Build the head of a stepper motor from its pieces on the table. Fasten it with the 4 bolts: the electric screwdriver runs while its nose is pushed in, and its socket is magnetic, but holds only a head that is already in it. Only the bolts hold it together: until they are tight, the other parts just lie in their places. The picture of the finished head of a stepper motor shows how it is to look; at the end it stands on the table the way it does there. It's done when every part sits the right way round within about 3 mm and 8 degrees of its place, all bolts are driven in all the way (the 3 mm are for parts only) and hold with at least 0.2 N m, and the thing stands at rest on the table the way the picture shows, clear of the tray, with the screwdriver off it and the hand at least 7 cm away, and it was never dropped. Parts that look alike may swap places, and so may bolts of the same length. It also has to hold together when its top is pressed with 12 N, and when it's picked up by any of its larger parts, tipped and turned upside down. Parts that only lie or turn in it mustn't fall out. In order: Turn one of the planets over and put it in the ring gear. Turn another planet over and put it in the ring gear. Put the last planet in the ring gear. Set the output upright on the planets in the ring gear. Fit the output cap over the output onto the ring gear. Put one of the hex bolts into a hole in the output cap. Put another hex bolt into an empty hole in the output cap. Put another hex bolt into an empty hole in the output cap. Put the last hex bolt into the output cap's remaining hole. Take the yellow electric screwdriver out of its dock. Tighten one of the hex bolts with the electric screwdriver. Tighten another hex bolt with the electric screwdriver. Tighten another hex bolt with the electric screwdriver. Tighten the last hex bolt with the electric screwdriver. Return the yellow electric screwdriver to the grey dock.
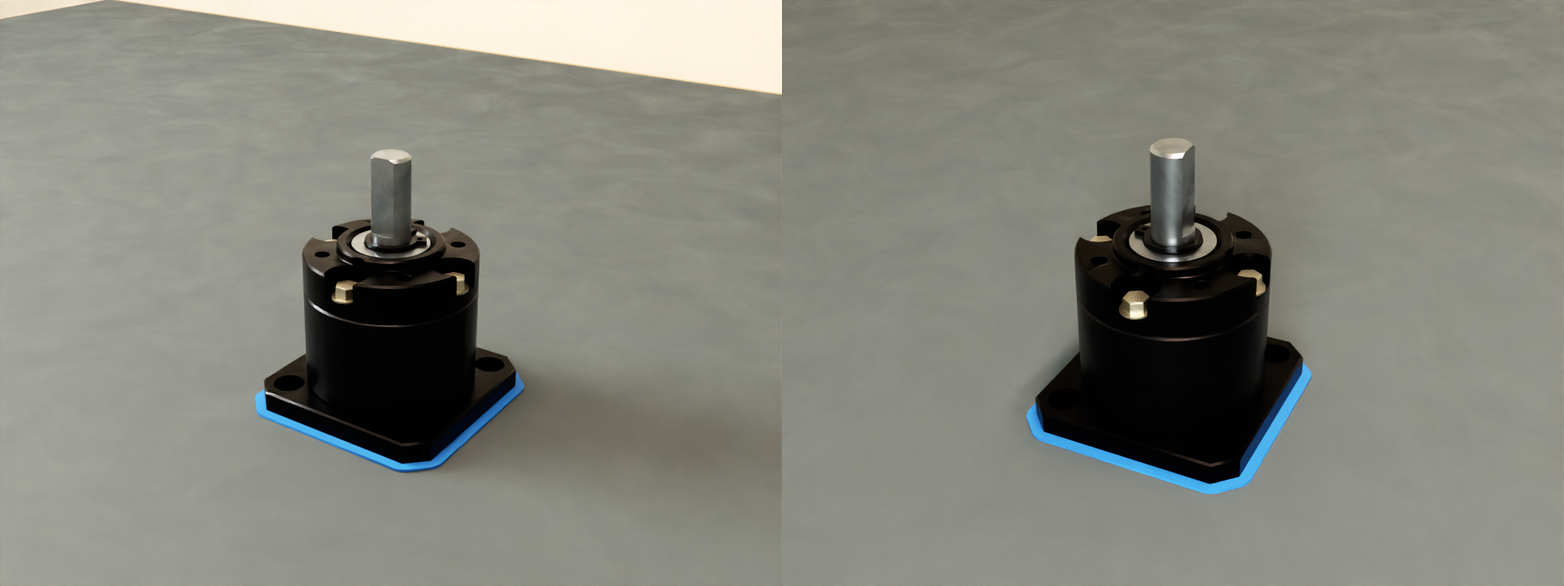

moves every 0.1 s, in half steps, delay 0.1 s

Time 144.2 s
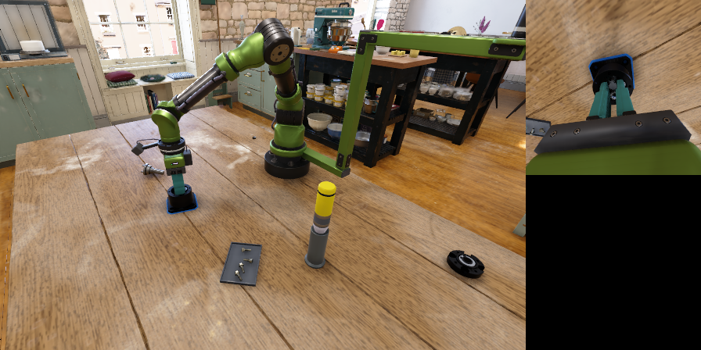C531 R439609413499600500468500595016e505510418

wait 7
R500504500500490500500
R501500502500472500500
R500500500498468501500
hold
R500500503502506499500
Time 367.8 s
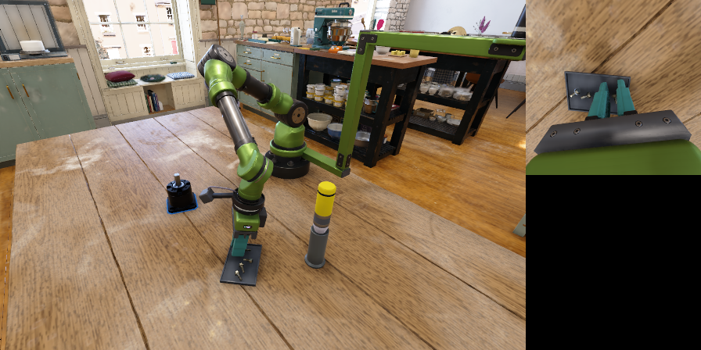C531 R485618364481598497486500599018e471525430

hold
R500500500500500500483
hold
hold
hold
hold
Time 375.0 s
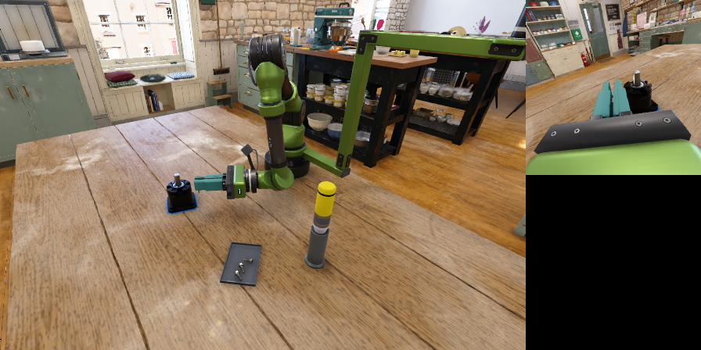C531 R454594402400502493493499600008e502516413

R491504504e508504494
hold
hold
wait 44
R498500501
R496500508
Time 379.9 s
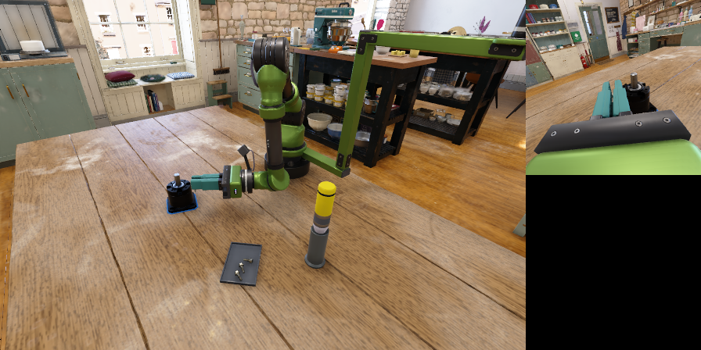C531 R452594402400501494494499600008e504517412

R496500518
R492500530
R488502538
R484502539e502502499
R480502534
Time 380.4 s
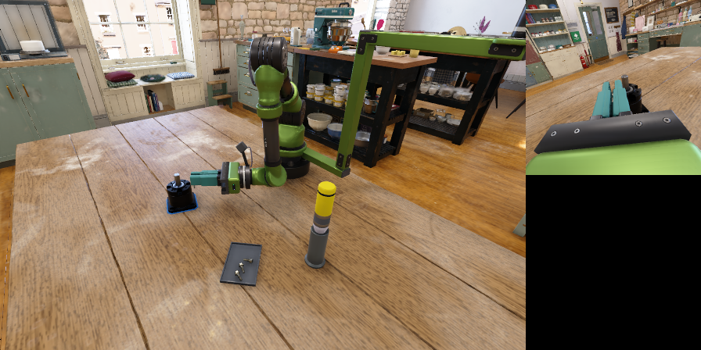C531 R450595409400501494494499600008e503517413

R479504525e500504497
R477506519500500500500
R481508508e503510490
R486508505
R494508502
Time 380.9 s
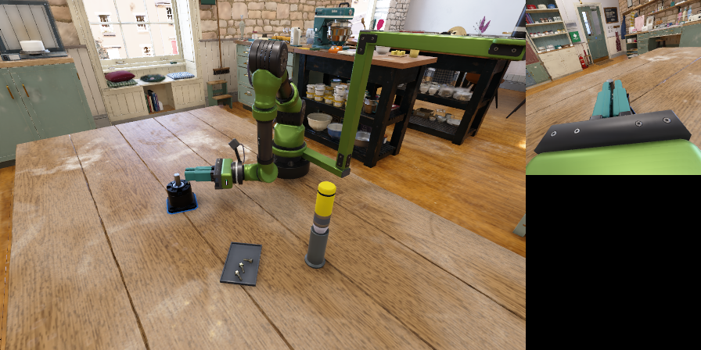C531 R444596415400500494494499600008e503518411

R500506500
R502504499
hold
hold
hold
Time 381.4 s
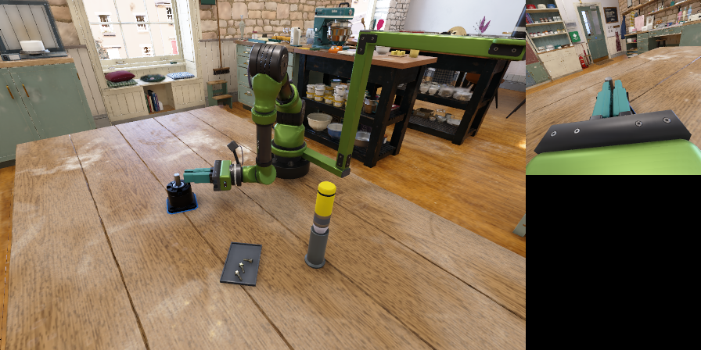C531 R444597415400500494494499600008e503520410

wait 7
R500502500
R500504500e510506493
R500506500
R500508500e512510489
R500510500
R500510500
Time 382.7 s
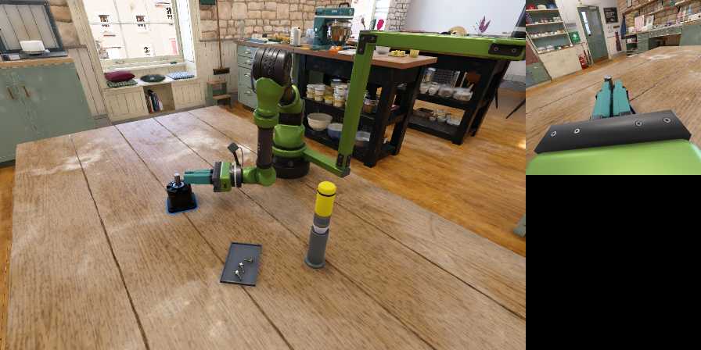C531 R444598415400500494494500600008e505521408

R500500500
hold
hold
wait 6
R499502498
hold
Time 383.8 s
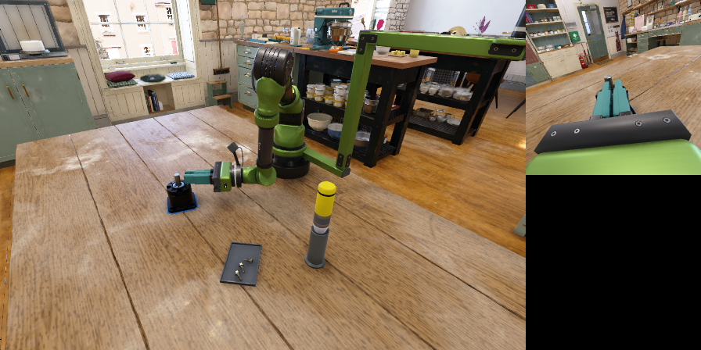C531 R444598415400500494494499600008e505521408

R502504499
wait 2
R499504498
hold
R500504500
R501504502
R503504500
hold
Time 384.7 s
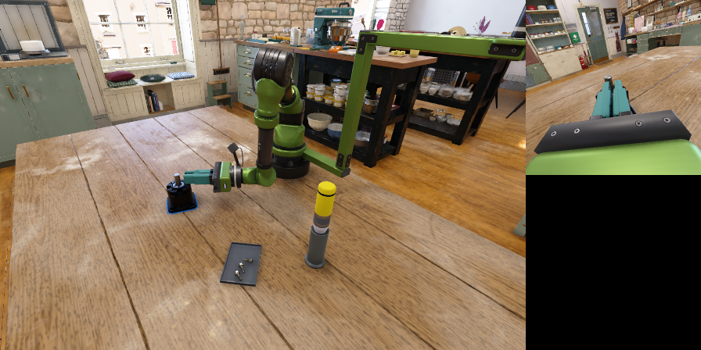C531 R444598415400500494494500600008e505522408

R503504498
R502504496
R501504494
R499504496
R498504494
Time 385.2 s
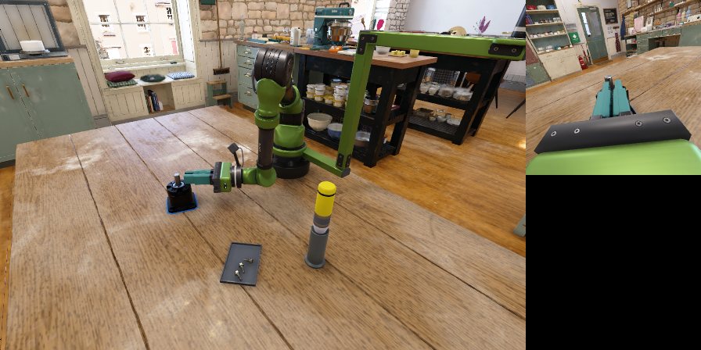C531 R444598415400500494494499600008e505522408

R498504497
R496504501
hold
R498502504
R499504506
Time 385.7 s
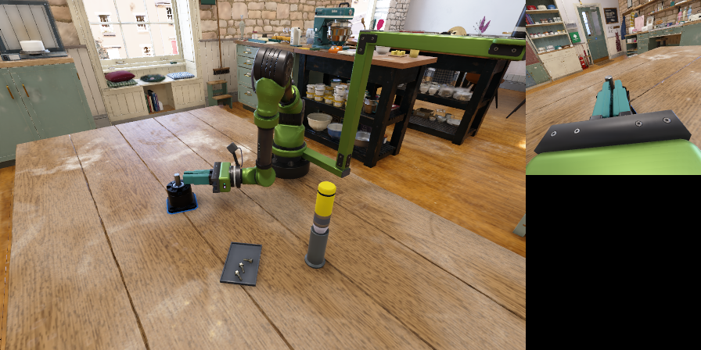C531 R443598415400500494494500600008e505522408

R502504506
hold
R502502503
R504504502
R506504498
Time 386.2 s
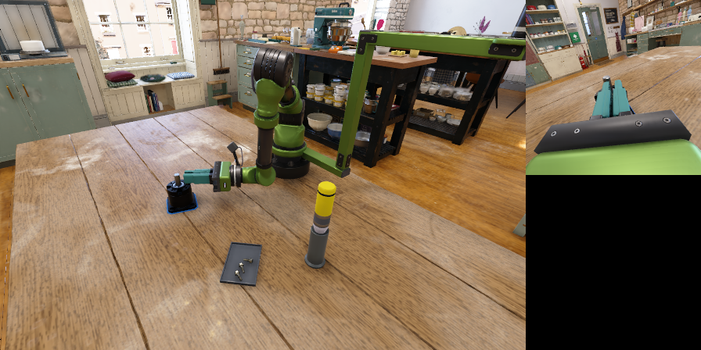C531 R443598416400500494494499600008e505522408

hold
R505504496
R505504494
R504504492
hold
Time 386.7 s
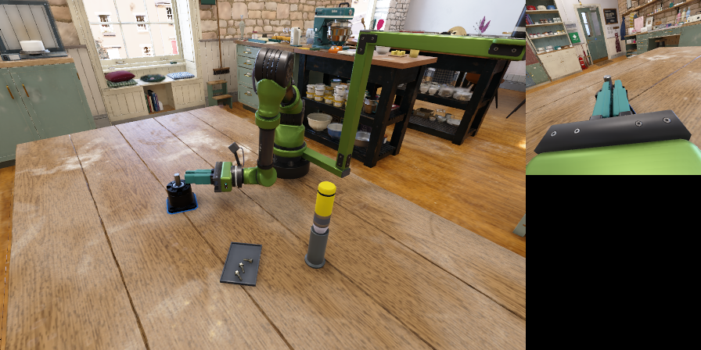C531 R444598415400499494494499600008e506522407

R500504493
hold
R499502496
R502502499
R502504499499500498500
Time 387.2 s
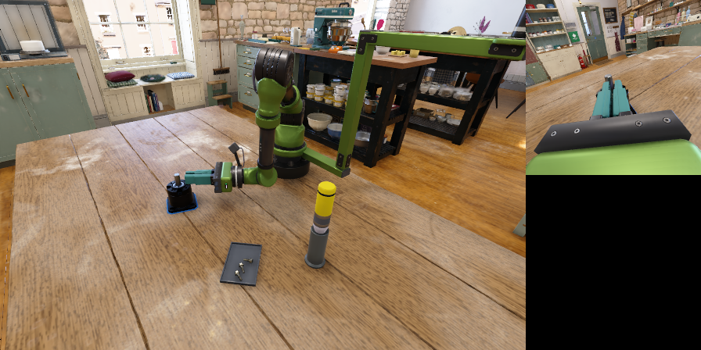C531 R445599415400500494494499600008e506522408

R500504500499502498500
R500502500500502500500
R500502500
R500502500
R500502500
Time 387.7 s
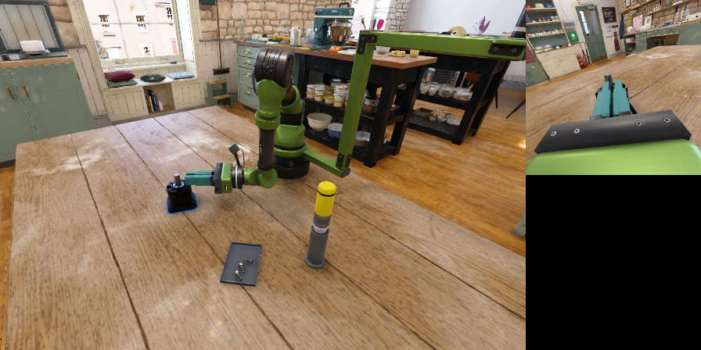C531 R445599415400501495495499600008e506522407

R500504500
R500504500
R500504500
R500504500
R502504499
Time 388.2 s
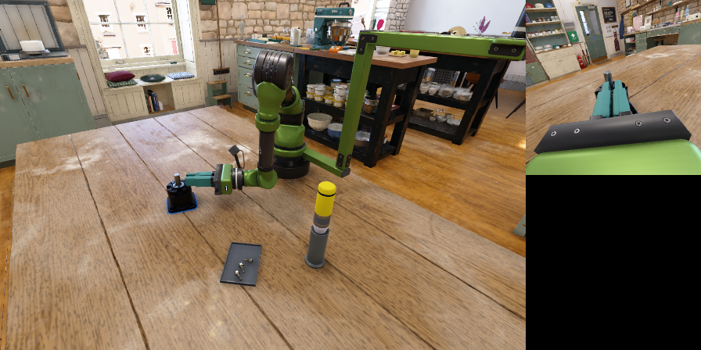C531 R445600415400500495495499600008e505523407

hold
R500504500
R500506500
hold
R502506499502500499500
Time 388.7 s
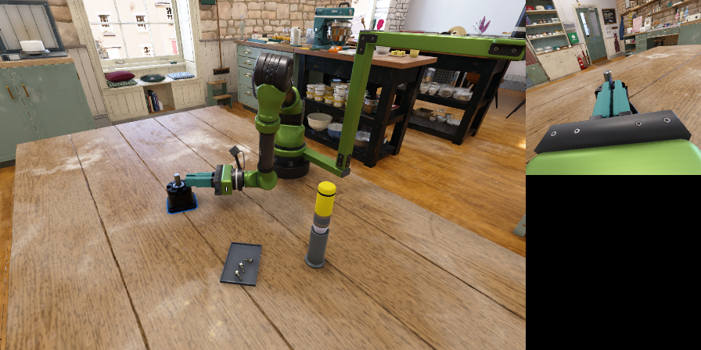C531 R445601415400499495495500600008e505524406

hold
R500504500500500500500
hold
R499502498500500500500
R500500500
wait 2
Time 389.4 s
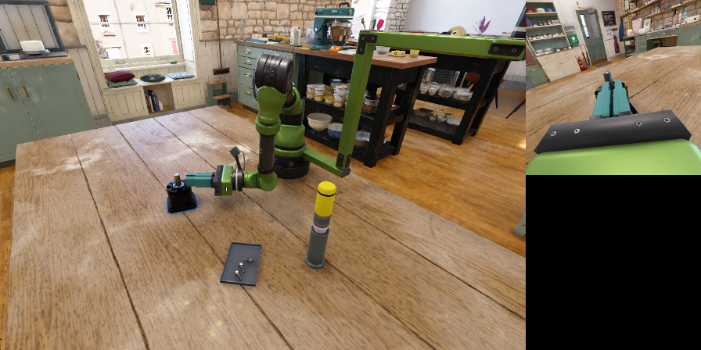C531 R445601415400498496496500600008e506525405

hold
hold
hold
hold
hold
R500500500500500500514
R500500500500500500508
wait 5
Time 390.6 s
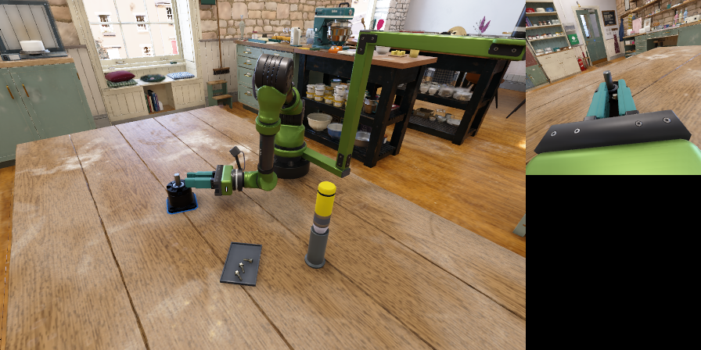C531 R445601415400498496496500600016e506525405

hold
hold
hold
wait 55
R503498500
R504494499
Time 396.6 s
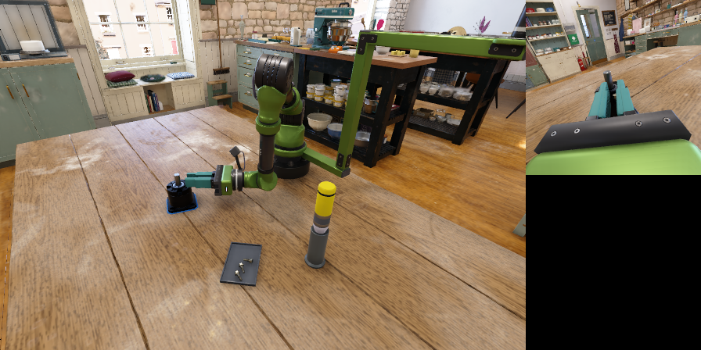C531 R445600415400498496496500600016e506525405

R510490500
R519486499500502497500
R527484490500508490518
R535482477502518482500
R537480463502528472500
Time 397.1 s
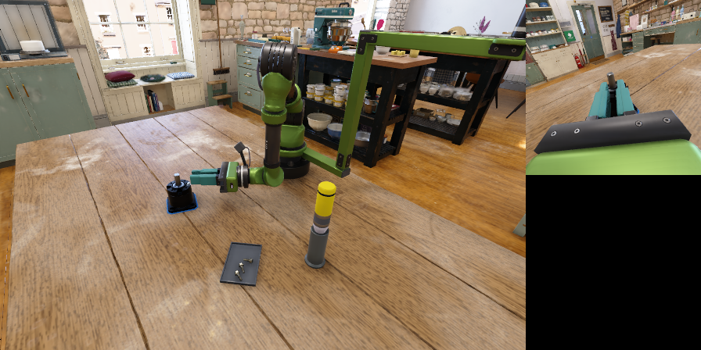C531 R449598414400502498498500600016e508519409

R540476449501538460500
R541478438498544452500
R544488434494546450500
R545498433488546449500
R546508430484548450500e469516491
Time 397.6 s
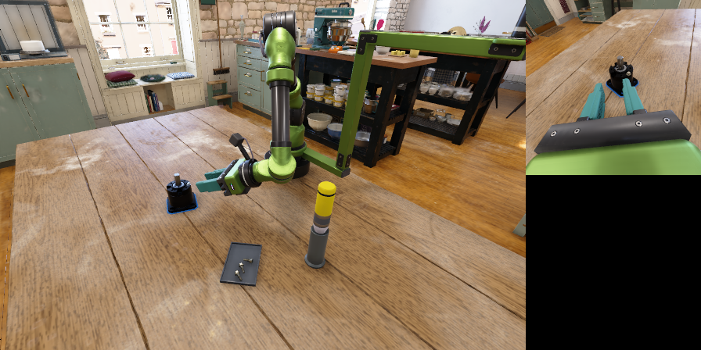C531 R462592397417543535537495593034e509505423

R544516428479550451500
R545520426476550453500
R548526423473550456500
R550536422468552459500
R550544422466552463500
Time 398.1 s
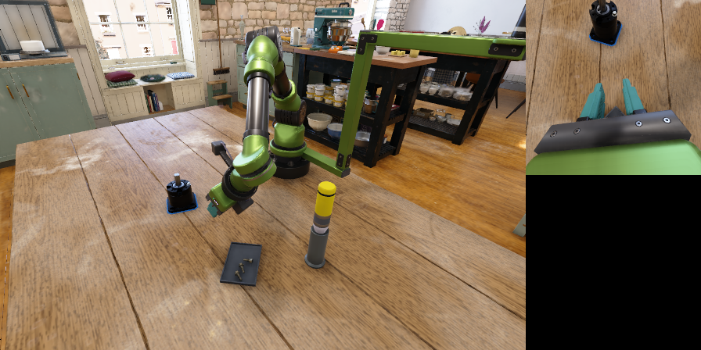C531 R475597376467581548572489569034e500513417

R545552426467550467500
R536556434468546473500
R527554448474536482500
R520546466482524488500
R511536485489514495500
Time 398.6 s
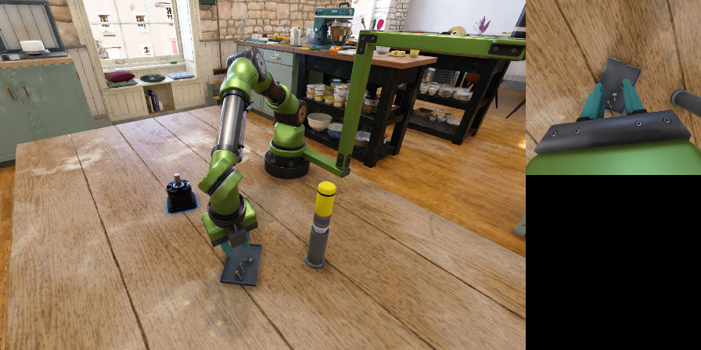C531 R486610358506596528590483540034e491523413

R502524496
R498512501
hold
hold
R500502500
hold
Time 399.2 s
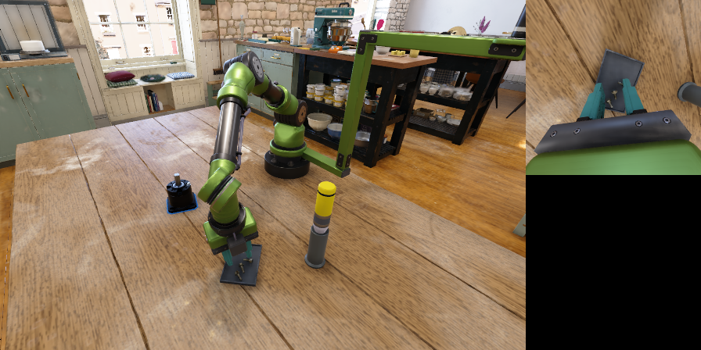C531 R486614356508597524592483536034e489525412

hold
hold
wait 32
R500500500499500498479
hold
R500500500500500500500
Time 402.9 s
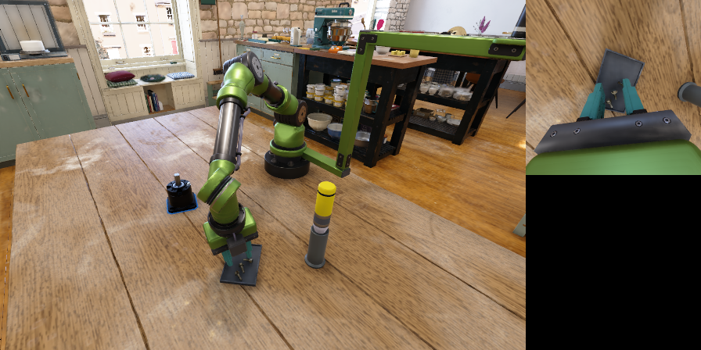C531 R486614356508597524592483537034e489526412

hold
hold
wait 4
R501504502
R501510502500498500500
R501512502
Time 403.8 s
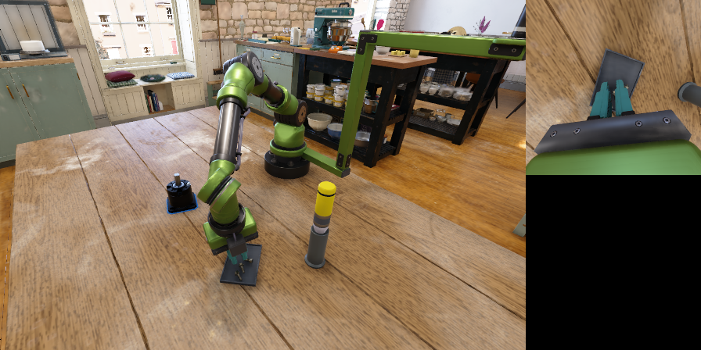C531 R487614356508597524592483537013e489526412

R501512502
R500512500
R499510498
R500504500
hold
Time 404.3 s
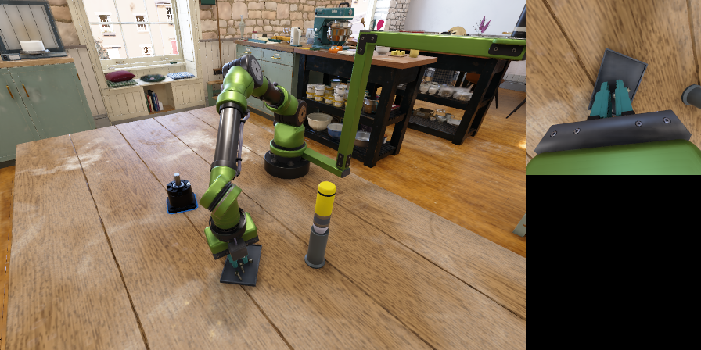C531 R487618357508597524591483537013e488527412

hold
R500500500500500500487
hold
hold
hold
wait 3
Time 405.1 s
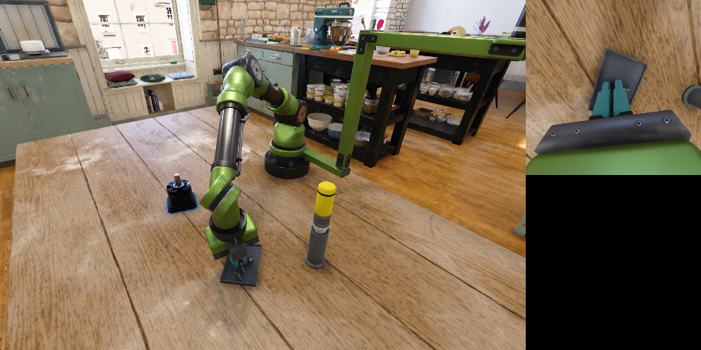C531 R487618357508597524591483537009e488527412

hold
hold
hold
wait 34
R500498500
R500494500
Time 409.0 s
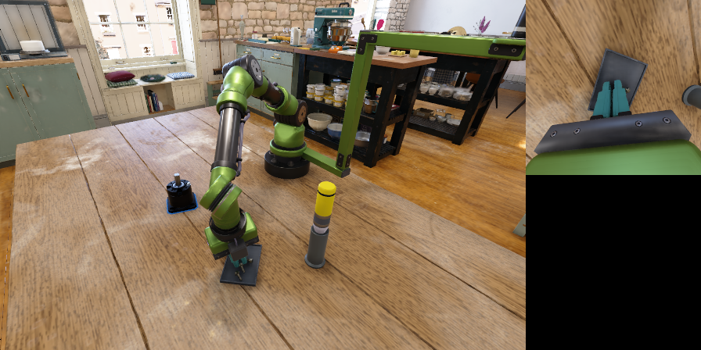C531 R487618357508597524591483537007e488527412

R500488500
R499482506500504500500
R497474517504510502500
R496470532510518503500
R494474554515532504500
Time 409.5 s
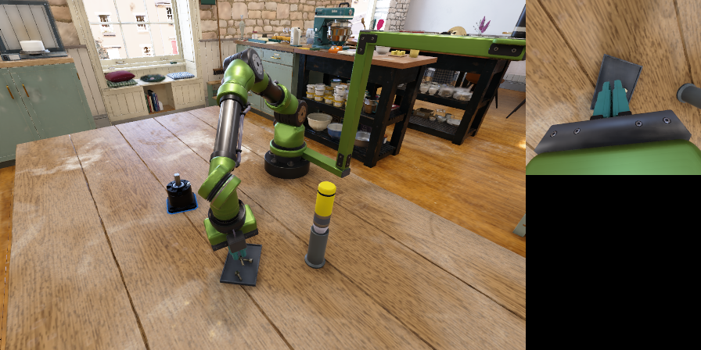C531 R486613359508596526593483532007e489524414

R492478570519544506500e491470531
R491484583524550505500
R492488592527554503500
R497492591527556500500
R499492587526558496500
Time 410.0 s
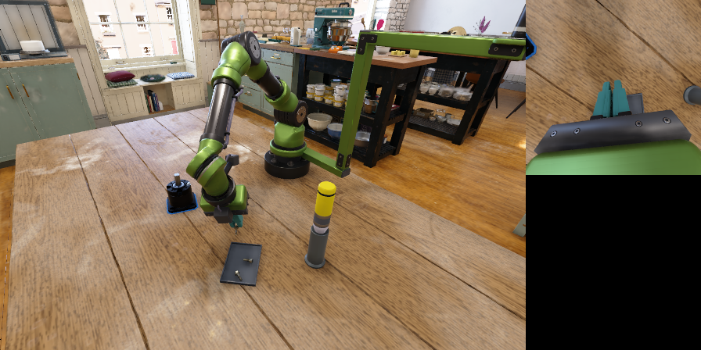C531 R484608381519590539598486485007e487516422

R497490581527558493500
R498486576526558491500
R497488571523558488500
R495488565521558485500
R495488558522556482500
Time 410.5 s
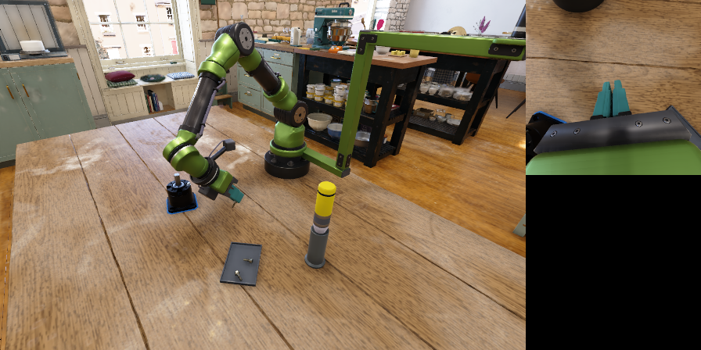C531 R483605402550577539572488432007e482511432

R495486551519556479500
R491488546516558478500
R488488541514558478500
R486488535510558476500
R479488530507558475500
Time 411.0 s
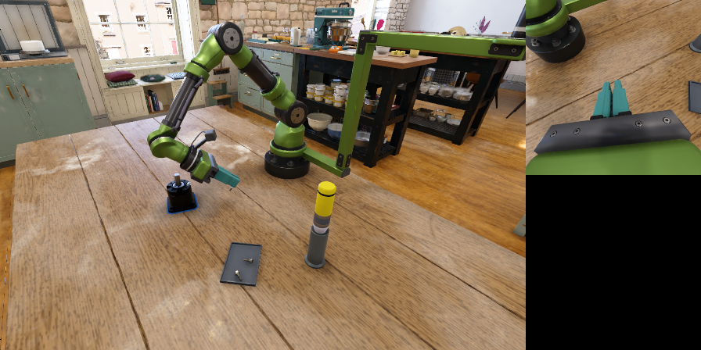C531 R481602416580559513522492403007e475511443

R474488526503558473500
R469488525500558473500
R464486521498560474500
R457486519496560474500
R448486520492558476500
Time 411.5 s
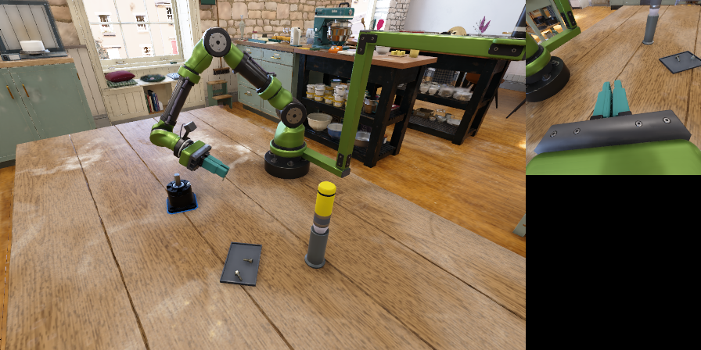C531 R472598422586537464464495407007e467514457

R441486521488558477500
R438486523486560478500
R436486524485560479500
R435488522483556483500
R438492517482552486500
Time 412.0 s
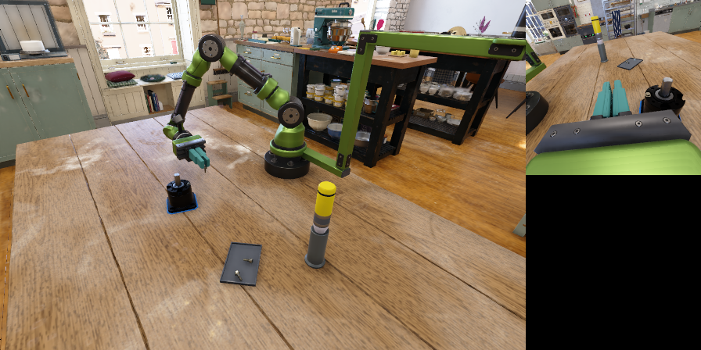C531 R455594429557513419419498442007e462519473

R453498510486540491500
R470502502491528494500
R485502496495516496500
R494504492
R498504494500502500500
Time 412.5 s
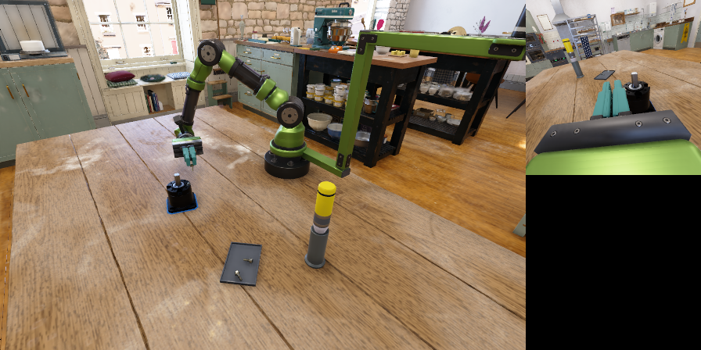C531 R446594430533501405405500467007e460523480

hold
hold
hold
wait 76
R499500498
hold
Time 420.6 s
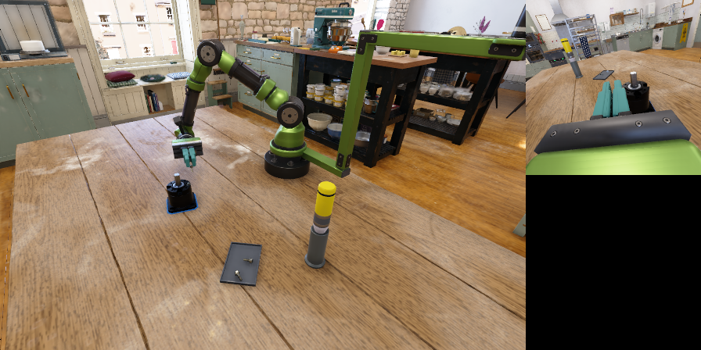C531 R446594429532501405405500468007e460523479

R492498496
R484498492
R475500483
R469500478497500500500
R473500473
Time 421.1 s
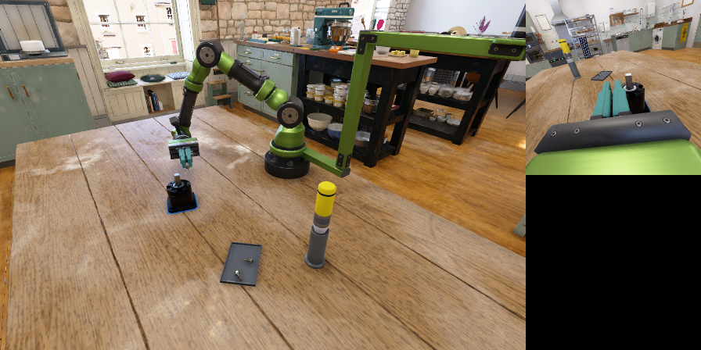C531 R442594427532501405405500468007e459524478

R479504471
R488508474
R496510481
R497510490
R499508496
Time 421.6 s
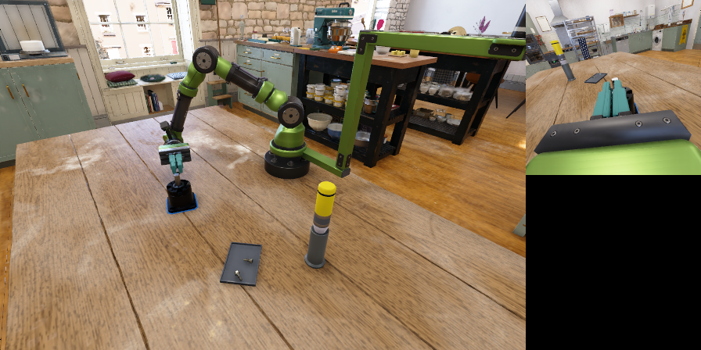C531 R437595420532500405405499468007e456527473

R499504498
hold
hold
R501500502
hold
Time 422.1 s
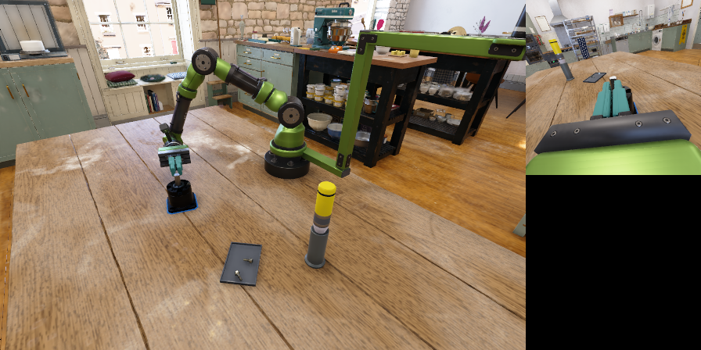C531 R437596420532500405405500468007e456528473

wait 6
R500502500
R500506500
R500508500
R500508500
R499508498
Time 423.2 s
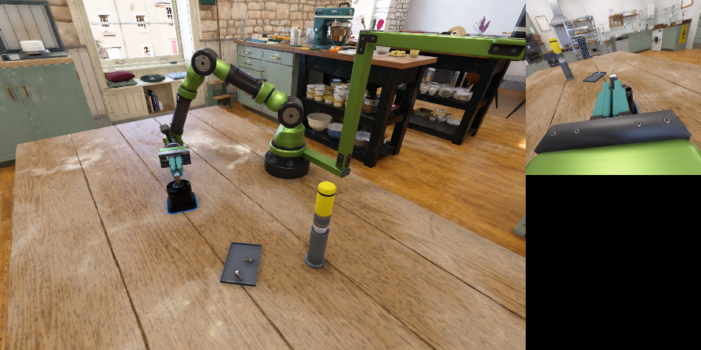C531 R437598420532500405405499468007e455529473

R499508498
R500500500500500500500
hold
hold
hold
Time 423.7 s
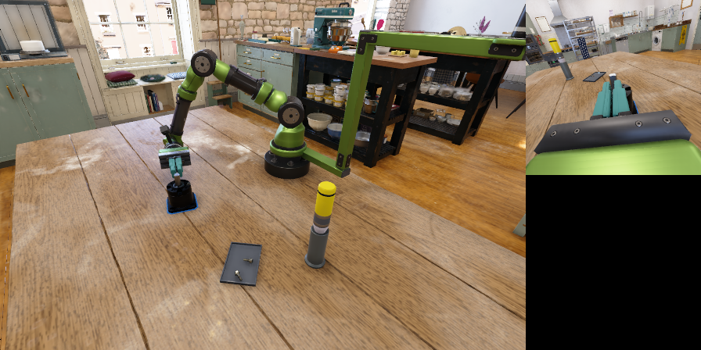C531 R437598420532500405405499468007e455530473

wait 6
R503502500503500500500
R503504500
hold
R500506500
hold
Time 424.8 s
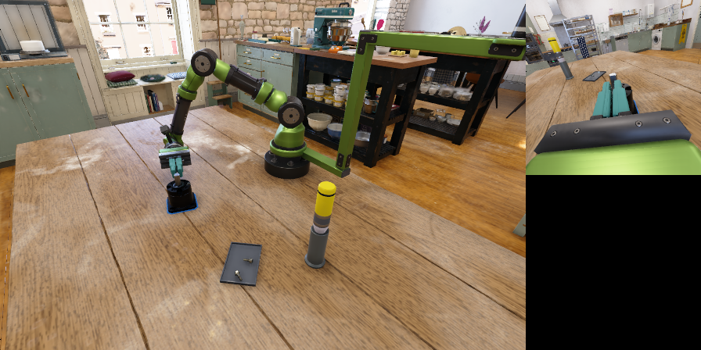C531 R437598420532500405405500468007e455529473

R501504502
hold
R503504500
R504504502
R503504500
R502504499
R500504497
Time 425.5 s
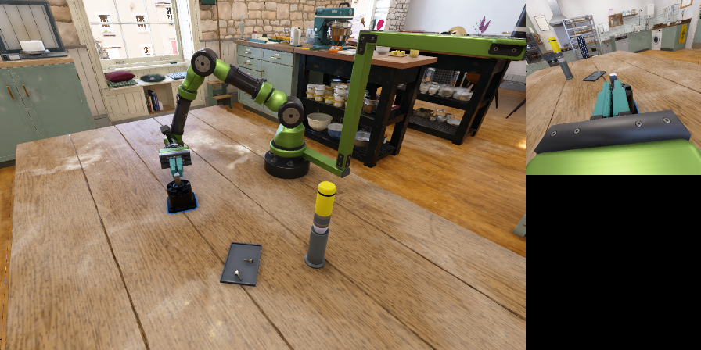C531 R437598420532500405405500468007e455529473

R499504498
R497504500
hold
R498504504
R499504506
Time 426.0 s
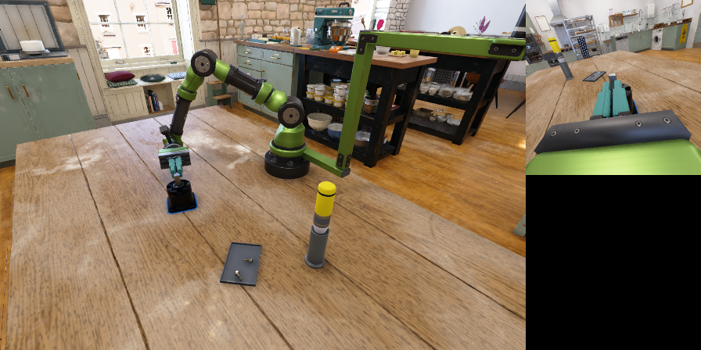C531 R437598419532500405405500468007e455529473

R502504506
hold
R505504504
hold
R504506499
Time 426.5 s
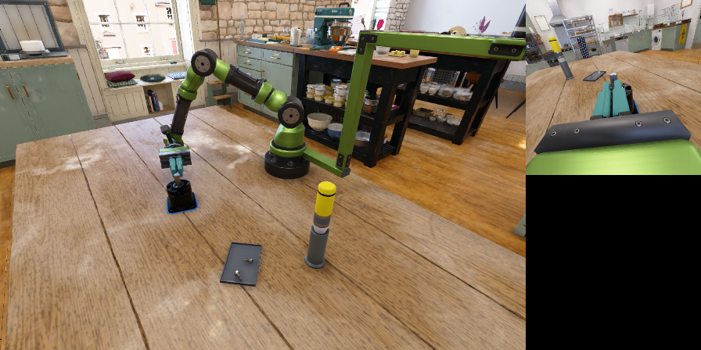C531 R437598420532500405405499468007e455529473

hold
R505504496
R505504494
R505504494
R502504496
R499504498
